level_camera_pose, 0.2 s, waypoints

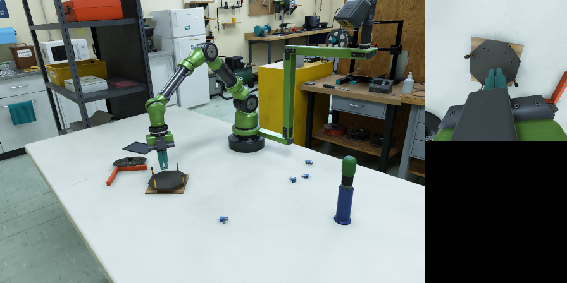R -214 508 1017, 3 100 -9, -97 1 -25, 5. Camera 590, -2 38 92, 100 6 0
R447627504503600491403501475005

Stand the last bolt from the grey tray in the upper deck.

R432625514499599489403502524004
